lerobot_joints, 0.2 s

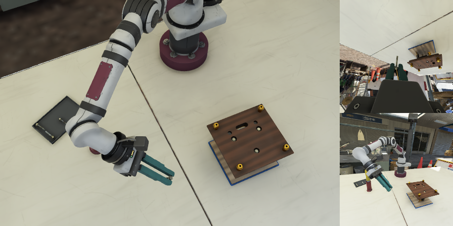R joints 50 57 55 15 99 41, 457 -278 185, 45 56 -70, -74 67 6, 11. Camera 719 -395 1005, -45 21 -87, 43 90 0
{"j1.pos": 50.0, "j2.pos": 56.8, "j3.pos": 54.5, "j4.pos": 14.7, "j5.pos": 99.5, "j6.pos": 40.8, "grip.pos": 13}

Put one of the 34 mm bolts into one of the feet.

{"j1.pos": 45.6, "j2.pos": 54.0, "j3.pos": 62.1, "j4.pos": 22.8, "j5.pos": 96.1, "j6.pos": 38.4, "grip.pos": 0}
